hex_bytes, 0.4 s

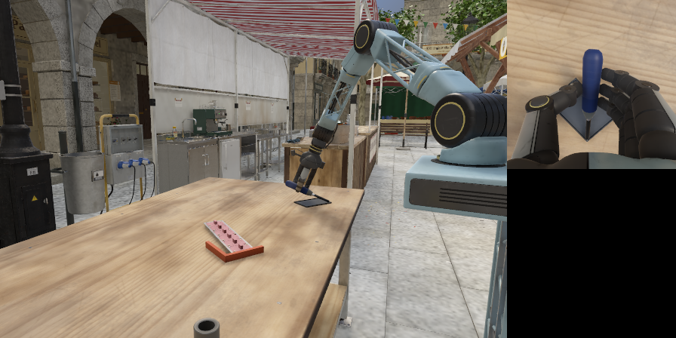R 219 345 1571, -35 93 10, 26 -1 97, 25, tips 0 -26 175, 30 23 178, 0 22 178, -30 22 178. Base. Camera 1177, 0 16 99, 100 0 0

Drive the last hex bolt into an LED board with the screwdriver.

80C7FC807800800800EF480080080080080080080080080080080B80E800800800
